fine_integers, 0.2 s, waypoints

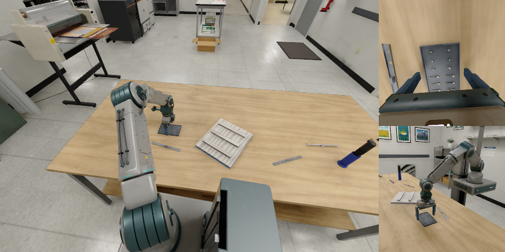R 195 -597 28, 0 1 -100, 1 -100 -1, 110. Base. Head -80 47. Camera -62 71 787, 12 -67 -73, -98 -17 0
19528,-59696,2754,-31349,-159,31,10981,0,0,0,-13954,8162

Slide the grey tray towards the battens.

19525,-59714,2182,-31365,-204,6,11000,17,0,0,-13951,8161
